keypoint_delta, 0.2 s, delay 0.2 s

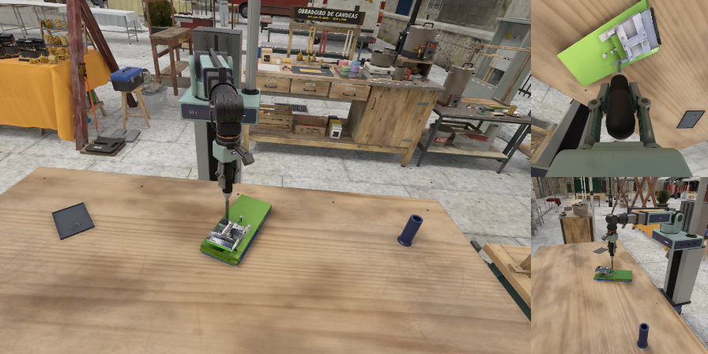R -78 483 663, -1 100 -2, -73 -2 -68, 31. Base. Camera 686, 4 57 82, 100 -8 0

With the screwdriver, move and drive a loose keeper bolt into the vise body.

R499500504477499477523501520
